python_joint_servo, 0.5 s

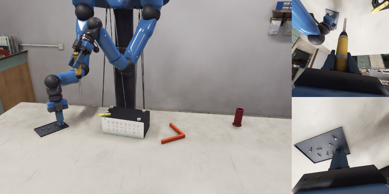R joints 4 14 86 9 -93 -45, 559 -215 24, 16 14 -98, -67 74 0, 3. L joints -36 31 116 -1 -108 1, 539 -113 342, 51 -36 -78, 57 82 0, 34. Torso joints 657. Base. Camera 1505 341 609, -91 -10 -39, -11 99 1
right.servo_j([0.070, 0.252, 1.508, 0.155, -1.616, -0.784])
right.gripper.move(0.003)
left.servo_j([-0.627, 0.543, 2.026, -0.016, -1.886, 0.012])
left.gripper.move(0.034)
torso.move(0.657)
base.move(0.000, 0.000, 0.000)

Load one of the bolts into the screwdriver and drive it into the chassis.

right.servo_j([0.122, 0.238, 1.620, 0.300, -1.699, -0.444])
right.gripper.move(0.006)
left.servo_j([-0.634, 0.543, 2.020, -0.021, -1.880, 0.016])
left.gripper.move(0.024)
